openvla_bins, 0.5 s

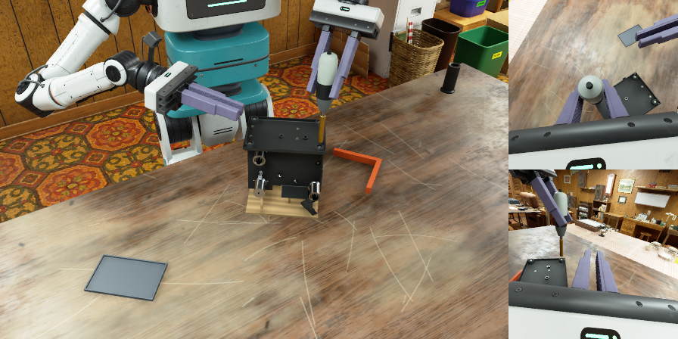R -37 -115 915, 91 37 -21, -40 58 -71, 12. L 135 -156 918, -30 95 13, -85 -32 41, 37. Base. Camera 798, -1 -78 -63

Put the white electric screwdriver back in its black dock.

128 128 128 128 128 128 23 154 107 148 128 119 120 53 128 128 128
